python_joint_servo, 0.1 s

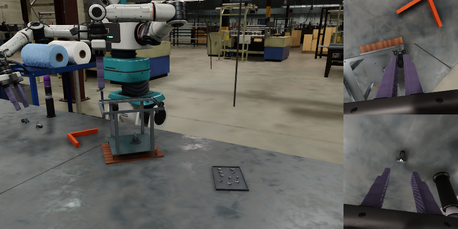R joints 95 34 -121 65 -49 68 82, 530 -208 84, -16 35 -92, -91 -42 1, 44. L joints 121 60 -116 99 -75 89 -2, 455 343 251, 0 0 -100, -61 -80 0, 12. Torso joints 364. Base. Camera 1128 1252 459, -74 -61 -29, -64 77 0
right.servo_j([1.651, 0.597, -2.115, 1.134, -0.856, 1.183, 1.431])
right.gripper.move(0.044)
left.servo_j([2.113, 1.055, -2.023, 1.735, -1.310, 1.552, -0.031])
left.gripper.move(0.012)
torso.move(0.364)
base.move(0.000, 0.000, 0.000)

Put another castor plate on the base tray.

right.servo_j([1.621, 0.590, -2.110, 1.109, -0.853, 1.169, 1.414])
left.servo_j([2.088, 1.075, -2.037, 1.737, -1.340, 1.522, 0.014])
left.gripper.move(0.000)
